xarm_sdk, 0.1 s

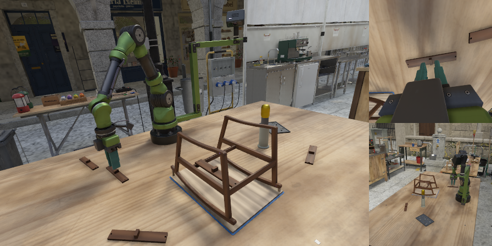R 183 -292 47, 0 0 -100, -96 -27 0, 22. Camera 871 -317 416, -84 41 -35, 47 88 -9
arm.set_servo_cartesian([182.5, -292.1, 46.8, -180.0, 0.0, -74.0])
arm.set_gripper_position(197)

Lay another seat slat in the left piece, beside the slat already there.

arm.set_servo_cartesian([182.4, -291.9, 40.6, -180.0, 0.0, -73.9])
